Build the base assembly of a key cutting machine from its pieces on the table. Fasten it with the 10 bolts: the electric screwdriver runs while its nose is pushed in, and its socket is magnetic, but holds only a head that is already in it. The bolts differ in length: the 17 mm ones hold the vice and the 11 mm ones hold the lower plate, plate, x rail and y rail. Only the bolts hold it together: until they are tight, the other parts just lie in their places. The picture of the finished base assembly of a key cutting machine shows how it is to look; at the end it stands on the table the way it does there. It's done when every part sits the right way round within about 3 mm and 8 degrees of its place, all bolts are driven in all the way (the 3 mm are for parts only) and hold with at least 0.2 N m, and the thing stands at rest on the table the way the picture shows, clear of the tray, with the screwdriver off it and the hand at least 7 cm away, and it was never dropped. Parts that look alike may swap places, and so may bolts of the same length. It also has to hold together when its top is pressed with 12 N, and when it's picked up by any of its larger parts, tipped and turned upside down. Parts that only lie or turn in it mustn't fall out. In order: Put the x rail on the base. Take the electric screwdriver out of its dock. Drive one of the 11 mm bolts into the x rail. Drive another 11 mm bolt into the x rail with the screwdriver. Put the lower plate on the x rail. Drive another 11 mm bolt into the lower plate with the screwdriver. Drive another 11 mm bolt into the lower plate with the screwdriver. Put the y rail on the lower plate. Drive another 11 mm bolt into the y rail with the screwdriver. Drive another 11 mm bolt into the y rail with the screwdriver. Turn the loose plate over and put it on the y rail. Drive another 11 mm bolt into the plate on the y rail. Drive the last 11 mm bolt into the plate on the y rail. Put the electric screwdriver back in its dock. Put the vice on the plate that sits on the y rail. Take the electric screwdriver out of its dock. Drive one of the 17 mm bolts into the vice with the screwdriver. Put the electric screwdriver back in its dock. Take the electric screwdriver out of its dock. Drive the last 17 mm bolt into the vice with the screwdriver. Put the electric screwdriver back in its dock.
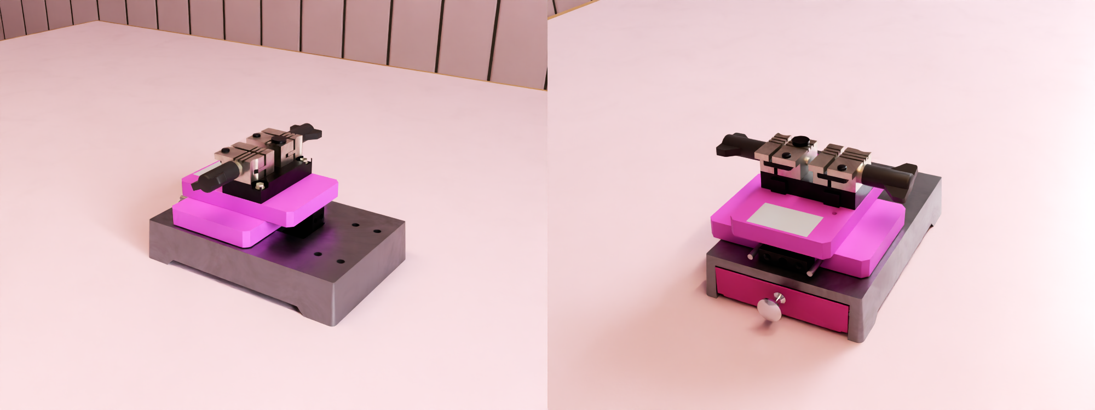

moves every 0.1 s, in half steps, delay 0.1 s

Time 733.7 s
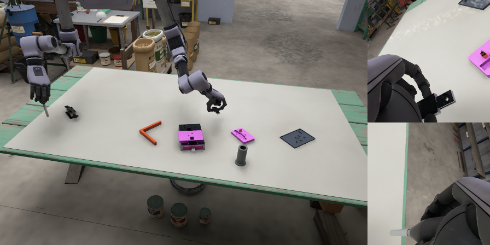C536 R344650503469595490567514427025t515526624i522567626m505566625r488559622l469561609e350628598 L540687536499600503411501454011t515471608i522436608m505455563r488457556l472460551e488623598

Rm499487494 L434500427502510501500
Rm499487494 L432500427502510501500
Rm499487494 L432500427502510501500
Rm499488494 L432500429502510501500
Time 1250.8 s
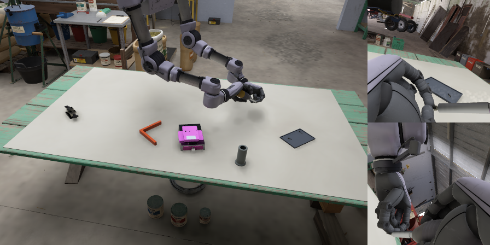C536 R578667542581556516532434568024t514525624i522564625m505564625r488559622l469559609e464625545 L598684553504555417403521510000t516459608i521449609m505455565r488458557l472461552e510624629

hold
Rt504539484 L500498498
L497498497t501498499
L497498497r500500501l500500501
L498498499m500501501
L498498499i500501499r500500502
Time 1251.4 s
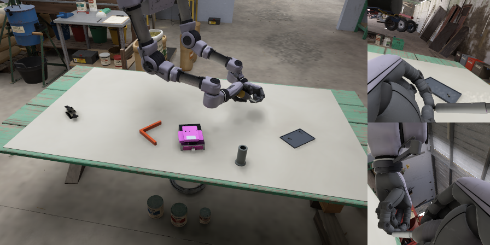C536 R578667542581556516532434568024t514525624i522564625m505564625r488559622l469559609e464625545 L598684553504555417403521510000t516459608i521449609m505455565r488458557l472461552e510624629

Lm500501502
Ll500500501
L498500500r500501501
hold
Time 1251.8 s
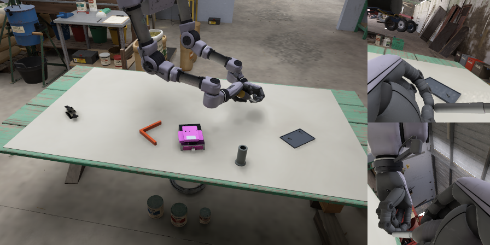C536 R578667542581556516532434568024t514525624i522564625m505564625r488559622l469559609e464625545 L598683553504555417403521510000t516459608i521448609m505456567r488458559l472461553e509624629

L500500498
L501500498
L503500497
hold
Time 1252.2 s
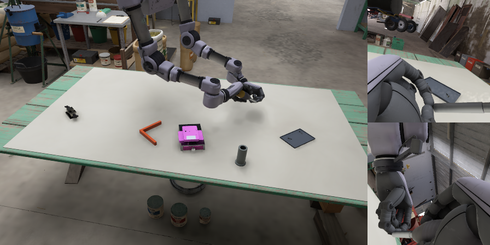C536 R578667542581556516532434568024t514525624i522564625m505564625r488559622l469559609e464625545 L597683552504555417403521510000t516459608i521448609m505456567r488459560l472461554e509624629

L502498500m500500501
hold
L500498502
L499498502
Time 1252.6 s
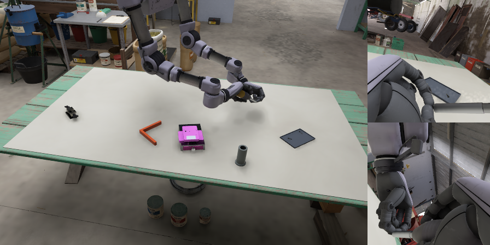C536 R579667542582556516532434568024t514525624i522564625m505564625r488559622l469559609e464625545 L598683552504555417403521510000t516459608i521448609m505456568r488459560l472461554e509624628

L499500504
L499502502
L498504500
L498504499
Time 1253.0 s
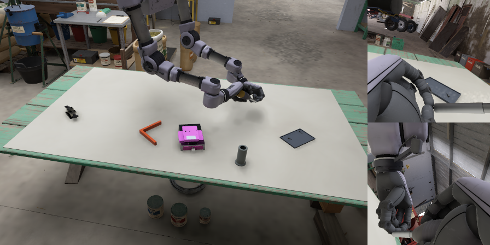C536 R578667542581556516532434568024t514525624i522564625m505564625r488559622l469559609e464625545 L597683553504555417403521510000t516459608i521448609m505456568r488459560l472461554e509624629

L499502496
L501502496
L503500495
L502498500
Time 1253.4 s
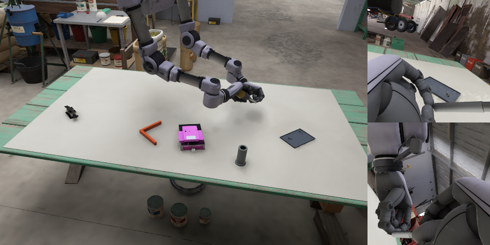C536 R578667542581556516532434568024t514525624i522564625m505564625r488559622l469559609e464625545 L597684552504555417403521510000t516458608i521448609m505456568r488459560l472461554e509624629

L500498502
L499498502
L498498500
hold
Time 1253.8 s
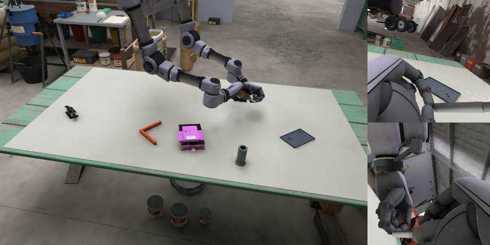C536 R578667542581556516532434568024t514525624i522564625m505564625r488559622l469559609e464625545 L597683553504555417403521510000t516458608i521448609m505456568r488459560l472461554e509624629

hold
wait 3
L502500500
L504500501
hold
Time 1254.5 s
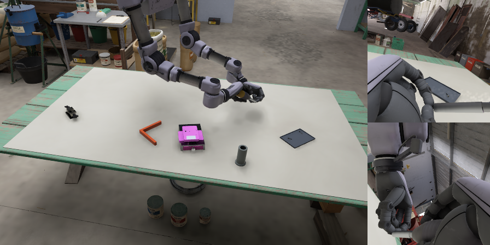C536 R578667542581556516532434568024t514525624i522564625m505564625r488559622l469559609e464625545 L597683553504555417403521510000t516458608i521448609m505456568r488459560l472461554e509624629

L502502501
hold
Rm499485493
hold
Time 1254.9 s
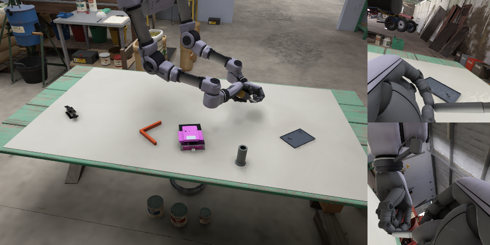C536 R579667542581556516532434568024t514525624i522564625m505564625r488559622l469559609e464625545 L598683553504555417403521510000t516459608i521448609m505456568r488459560l472461554e509624629

hold
hold
hold
hold
hold
hold
hold
hold
hold
hold
hold
hold
hold
hold
hold
Lt500499499
hold
hold
Lt500498499
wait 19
Ri499482493
Ri499482493
hold
hold
hold
hold
hold
hold
hold
hold
Lt501499500i500501500
Lt500499500i500501500
Lt500501500i500499500
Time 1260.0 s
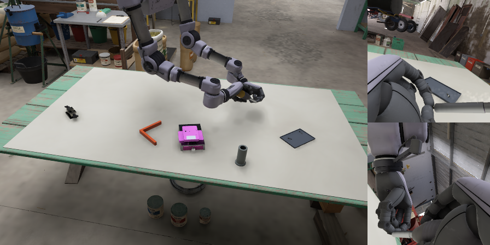C536 R578667542581556516532434568024t514525624i522564625m505564625r488559622l469559609e464625545 L598683553504555417403521510000t515459608i521448609m505456568r488459560l472461554e509624629

Ri499482494
Ri499482494 Lt500502500i500498500
Ri499482493 Lt500502500i500498500
Ri499482493 Lt500504500i500496500
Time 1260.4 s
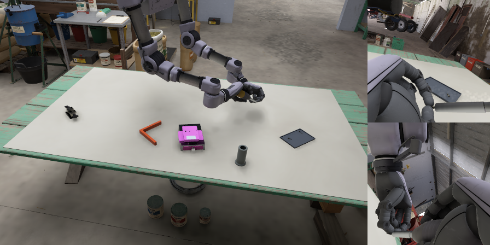C536 R578667542581556516532434568024t514525624i522564625m505564625r488559622l469559609e464625545 L598684553504555417403521510000t515460608i521447609m505456568r488459560l472461554e509624629

Ri499482493 Li500496500m500500502r500500502l500501501
Ri499482493 Lt500503500m500500504r500501504l500501503
Ri499482493 Lm500500505r500501504l500501504
Ri499482493 Lr500501504l500501504
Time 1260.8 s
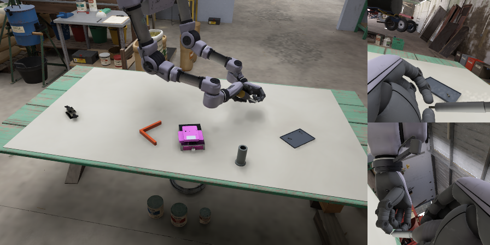C536 R578667542581556516532434568024t514525624i522563625m505564625r488559622l469559609e464625545 L598684553504555417403521510000t515464608i522442609m505457571r489460563l473462556e509624629

Ri499482493 L501496504m500500502
Ri499482493 L500492510m500500501
R498498500i499482493 L499490521502500500500m500500501
R496496499i499482493 L495488532505504495500
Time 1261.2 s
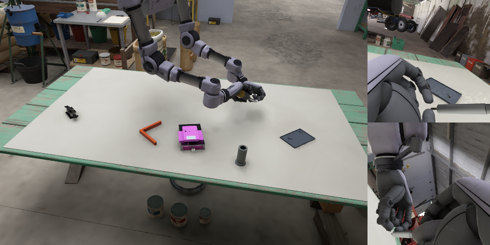C536 R578667542581556516532434568024t514525624i522563625m505564625r488559622l469559609e464625545 L598682554504556417403521510000t515465608i522442609m505457573r489460566l473462559e508625629

R489492496i499482493 L491486543512508489500
R478486493i499482493 L488486556519512483500
R464484488499502506500i499482493 L482490566526518478500
R452484478497506515500i499482493 L478492573531522474500
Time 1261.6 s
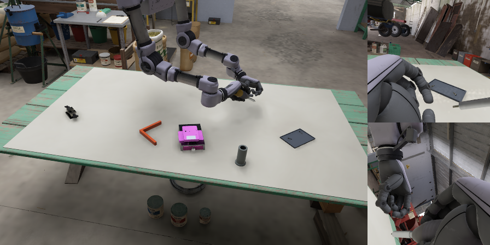C536 R575665541581556516533434568024t514525624i522563625m505564625r488559622l469559609e461626546 L596680565504564423406529519000t515465608i522442609m505457574r489460566l473462559e503627636

R440484471497510523500i499482493 L476494575533526474500
R429484461495512530500i499482493 L477494577533528474500
R423486458494514534500i499482493 L477496579535530475500
R423488458494516534500i499482493 L476496575534532478500
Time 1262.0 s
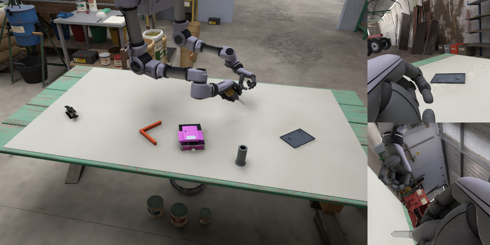C536 R561663534570571508549444567024t514525624i522563625m505564625r488559622l469559609e449628549 L590679583505580441419538545000t515465608i522442609m505457574r489460566l473462559e497628648

R420488455492518537500i499482493 L476494575534534480500
R421490453490518537500i499482493 L476494575535534482500
R426492454490518537500i499482493 L478494575536534486500
R430492453490518535500i499482493 L482496572534532488500
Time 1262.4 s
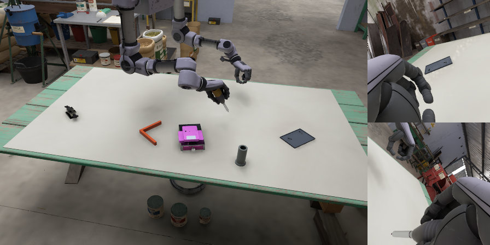C536 R543661523549587496570464562024t514525624i522564625m505564625r488559622l469559609e437628551 L585679600506593463440533573000t515465608i522442609m505457574r489460566l473462559e495627662

R428492453487520534500i499482493 L484498563531530491500
R423494452486520536500i499482493 L485498551525526492500
R424494454485520534500i499482493 L491500533516518496500
R428494455485518532500i499482493 L496500517508510498500
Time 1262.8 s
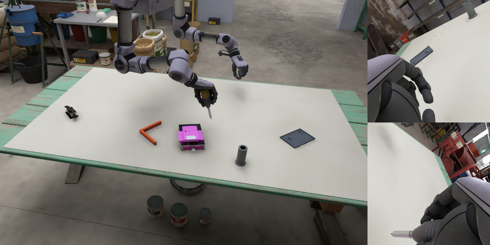C536 R526660513524596483584488553024t514525624i522564625m505564625r488559622l469559609e430627551 L582678614507598482458520589000t515465608i522442609m505457574r489460566l473462559e496624673

R430498457485518532500i499482493 L498500509504504499500
R440504463488516527500i499482493
R455510473490512521500i499482493
R472512484491506514500i499482493
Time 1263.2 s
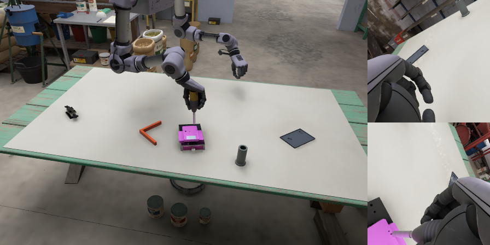C536 R511660504501596473590510541024t514525624i522564625m505564625r488559622l469559609e425627549 L581678615507598484461517590000t515465608i522442609m505457574r489460566l473462559e496623675

R486514493i499482493
R496510499i499482493
Ri499482493
Ri499482493
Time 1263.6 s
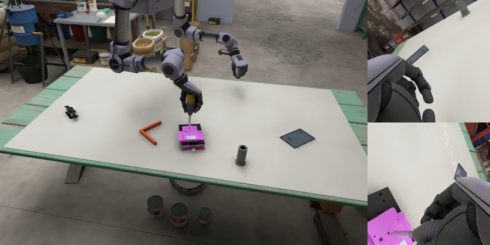C536 R508663503497595470590516540024t514525624i522564625m505564625r488559622l469559609e424626550 L581678615507598484461517590000t515465608i522442609m505457574r489460566l473462559e496624675

Ri499482493
Ri499482493
Ri499482493
Rt505539483i499482493
Ri499482493
Ri499482493
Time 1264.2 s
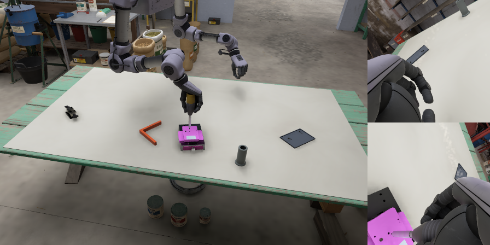C536 R508663503497595470590516540024t514525624i522564625m505564625r488559622l469559609e424626550 L581678615507598484461518590000t515465608i522442609m505457574r489460566l473462559e496624675

Ri499482493
Rt504538484i499482493
Ri499482493
Ri499482493
Ri499482493
Ri499482493
Ri499482493
Ri499482493
Ri499482493
Ri499482493
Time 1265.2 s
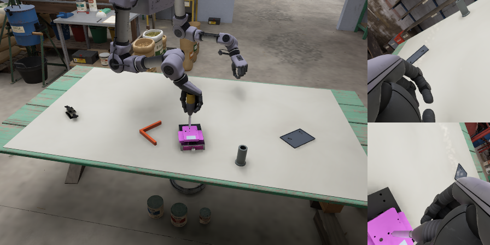C536 R508663503497595470590516540023t515525624i522564625m505564625r488559622l469559609e424626550 L581678615507598484461518590000t515465608i522442609m505457574r489460566l473462559e496624675

Ri499482493
Ri499482493
Ri499482493
Ri499482493
Ri499482493
Ri499482493
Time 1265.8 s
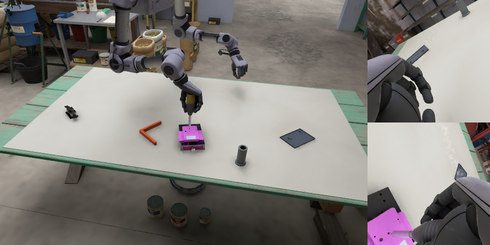C536 R508663503497595470590516540023t515525624i522564625m505564625r488559622l469559609e424626550 L581678615507598484461518590000t515465608i522442609m505457574r489460566l473462559e496624675

Ri499482493
Ri499482493
Ri499482493
Ri499482493
Ri499482493
Ri499482493
Ri499482493
Ri499482493
Ri499482493
Ri499482493
Ri499482493
Ri499482493
Ri499482493
Ri499482493
Ri499482493
Ri499482493
Ri499482493
Ri499482493
Ri499482493
Ri499482493
Ri499482493
Ri499482493
Ri499482493
Ri499482493
Ri499482493
Ri499482493
Ri499482493
Ri499482493
Ri499482493
Ri499482493
Ri499482493
Ri499482493
Ri499482493
Ri499482493
Ri499482493
Ri499482493
Ri499482493
Ri499482493
Rt503538484i499482493
Ri499482493
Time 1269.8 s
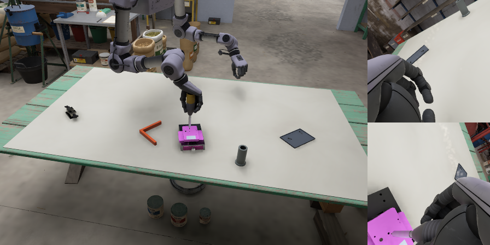C536 R508663503497595470590516540023t515525624i522564625m505564625r488559622l469559609e424626550 L581678615507598484461518590000t515465608i522442609m505457574r489460566l473462559e496624675

Ri499482493
Ri499482493
Rt504538484i499482493
Ri499482493
Ri499482493
Ri499482493
Ri499482493
Ri499482493
Ri499482493
Ri499482493
Ri499482493
Ri499482493
Ri499482493
Ri499482493
Ri499482493
Ri499482493
Ri499482493
Ri499482493
Ri499482493
Ri499482493
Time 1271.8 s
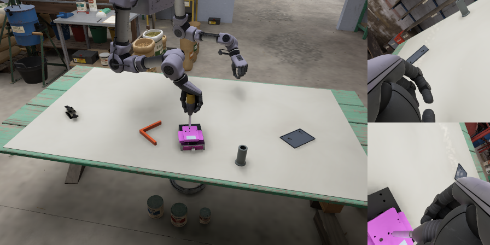C536 R508663503497595470590516540024t514525624i522564625m505564625r488559622l469559609e424626550 L581678615507598484461518590000t515465608i522442609m505457574r489460566l473462559e496624675

Ri499482493
Ri499482493
Ri499482493
Ri499482493
R500500500i499482493
R500504500500502500500i499482493
R500508500i499482493
R500510502i499482493
R502508501i499482493
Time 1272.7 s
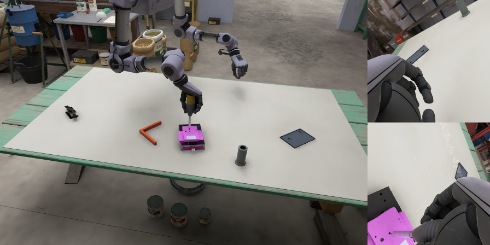C536 R508664503496595470591516539024t514525624i522564625m505564625r488559622l469559609e424626550 L581678615507598484461518590000t515465608i522442609m505457574r489460566l473462559e496624675

Ri499482493
Ri499482493
Ri499482493
Ri499482493
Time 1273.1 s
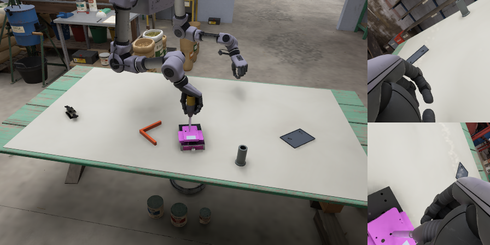C536 R508665503496595470591516539024t514525624i522564625m505564625r488559622l469559609e425626551 L581678615507598484461518590000t515465608i522442609m505457574r489460566l473462559e496624675

Ri499482493
Ri499482493
Ri499482493
R500500500i499482493
Ri499482493
R498504500i499482493
R500506500i499482493
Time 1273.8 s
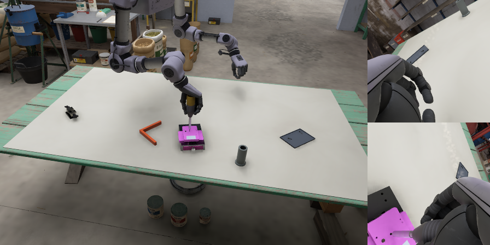C536 R508666503496595470591516539024t514525624i522564625m505564625r488559622l469559609e424626551 L581678615507598484461518590000t515465608i522442609m505457574r489460566l473462559e496624675

R500508498i499482493
R501506498i499482493
R500506500
R500506502
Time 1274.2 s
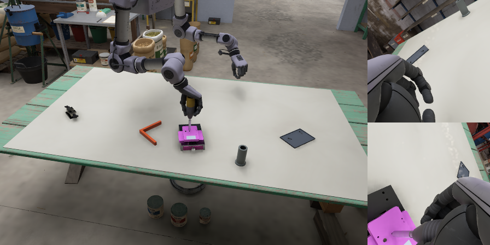C536 R508668503496595470591516539024t514525624i522564625m505564625r488559622l469559609e424626551 L581678615507598484461518590000t515465608i522442609m505457574r489460566l473462559e496624675

R500504500
R500498500i499482494
Ri499482494
hold
Ri499482493
Ri499482493
Ri499482493
Ri499482493
Ri499482493
Ri499482493
R500502500i499482493
R500506500i499482493
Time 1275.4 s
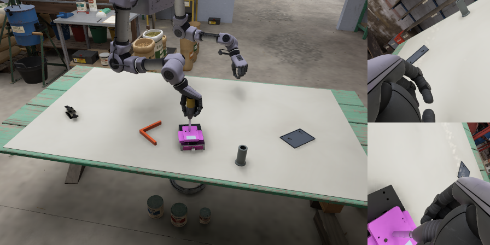C536 R508668503496595470591516539023t514525624i522564625m505564625r488559622l469559609e424626551 L581678615507598484461518590000t515465608i522442609m505457574r489460566l473462559e496624675

R498508500i499482493
Ri499482493
R498506500t505538484
Ri499482493
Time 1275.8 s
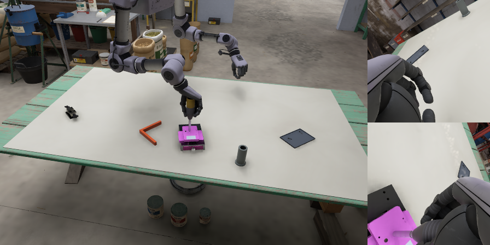C536 R508669503496595470591516539023t514525624i522563625m505564625r488559622l469559609e424626551 L581678615507598484461518590000t515465608i522442609m505457574r489460566l473462559e496623675

R499506502500502500500
R499508502
hold
R498506500i499482494
